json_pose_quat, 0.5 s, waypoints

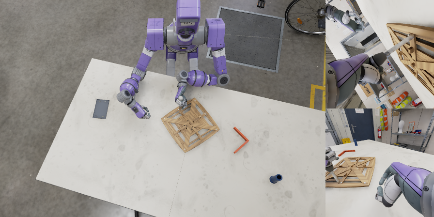R 501 -242 82, -20 54 -82, 94 34 0, 0, tips 17 36 106, 18 57 108, 7 44 74, -10 40 66. L 489 12 145, 81 58 -7, -58 82 3, 0, tips 35 -64 102, 20 -38 67, 6 -38 66, -10 -35 60. Base. Camera 1170 -88 1689, -40 -4 -92, -1 100 -3
{"right": {"position": [0.501, -0.242, 0.082], "rotation": [0.247, -0.546, -0.781, -0.175], "gripper": 0.000, "thumb": [0.017, 0.036, 0.106], "index": [0.018, 0.057, 0.108], "middle": [0.007, 0.044, 0.074], "ring": [-0.010, 0.040, 0.066]}, "left": {"position": [0.489, 0.012, 0.145], "rotation": [0.648, -0.209, 0.699, 0.219], "gripper": 0.000, "thumb": [0.035, -0.064, 0.102], "index": [0.020, -0.038, 0.067], "middle": [0.006, -0.038, 0.066], "ring": [-0.010, -0.035, 0.060]}, "base": [0.000, 0.000, 0.000]}

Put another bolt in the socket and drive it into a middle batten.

{"right": {"thumb": [0.018, 0.036, 0.107]}, "left": {"position": [0.489, 0.012, 0.142], "rotation": [0.650, -0.205, 0.697, 0.222], "thumb": [0.034, -0.064, 0.102], "index": [0.021, -0.046, 0.057], "middle": [0.005, -0.046, 0.060], "ring": [-0.010, -0.043, 0.054]}}
